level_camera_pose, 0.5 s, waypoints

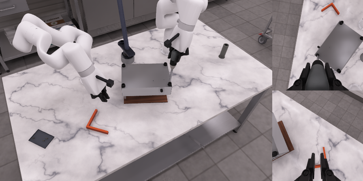R -155 781 652, 39 90 -19, -43 0 -90, 13. L 194 681 834, -23 96 -18, -63 0 78, 36. Camera 1049, 0 75 66, 100 0 0
R461695413539590481457500410013 L548670458477596482437500578036

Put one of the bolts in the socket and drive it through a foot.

R419711393509600496470499405013 L548670458477596482437500578026
